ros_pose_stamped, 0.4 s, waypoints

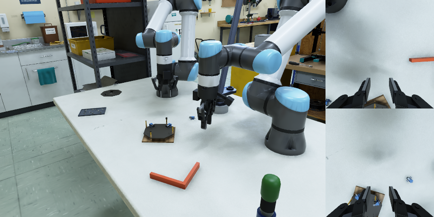R 292 -91 910, 1 -1 -100, -93 38 -2, 40. L 331 249 890, 0 -3 -100, 92 40 -1, 41. Camera 917 860 1295, -50 -78 -38, -83 55 -5
right_pose: {position: {x: 0.2916, y: -0.0910, z: 0.9101}, orientation: {x: -0.559, y: 0.829, z: -0.008, w: 0.002}}
right_gripper: {position: 0.0401}
left_pose: {position: {x: 0.3312, y: 0.2487, z: 0.8903}, orientation: {x: 0.546, y: 0.838, z: -0.010, w: 0.009}}
left_gripper: {position: 0.0406}

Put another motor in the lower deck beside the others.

right_pose: {position: {x: 0.2223, y: -0.0291, z: 0.8979}, orientation: {x: -0.635, y: 0.773, z: -0.004, w: 0.004}}
right_gripper: {position: 0.0406}
left_pose: {position: {x: 0.3035, y: 0.3396, z: 0.8908}, orientation: {x: 0.498, y: 0.867, z: -0.003, w: 0.003}}
